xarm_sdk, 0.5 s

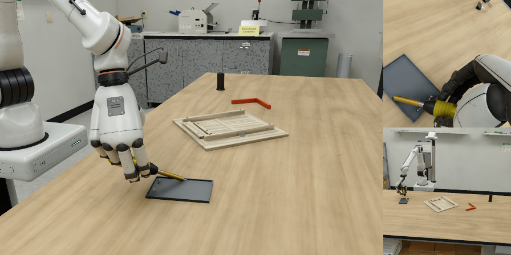R 541 -128 831, -5 38 -92, 37 -85 -37, 25, tips 21 43 176, 34 91 178, 9 89 178, -14 61 79, -32 60 72. Base. Camera 858 -742 1167, -28 90 -34, 96 29 -1
arm.set_servo_cartesian([541.0, -128.5, 830.6, -158.0, -6.1, 21.3])
arm.set_gripper_position(157)
arm.move_thumb(21.4, 43.4, 176.4)
arm.move_index(33.5, 90.6, 177.8)
arm.move_middle(9.1, 89.1, 177.6)
arm.move_ring(-14.5, 60.8, 79.4)
arm.move_little(-31.6, 59.9, 71.8)
base.move(0.0, 0.0, 0.0)

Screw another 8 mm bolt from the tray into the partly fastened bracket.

arm.set_servo_cartesian([564.0, -125.5, 830.8, -158.0, -6.0, 21.3])
arm.set_gripper_position(67)
arm.move_thumb(23.7, 67.4, 169.3)
arm.move_index(31.4, 78.9, 174.1)
arm.move_middle(8.7, 77.2, 172.6)
arm.move_ring(-14.9, 61.0, 79.4)
arm.move_little(-31.1, 59.9, 71.7)
base.move(-0.1, -0.2, 0.0)
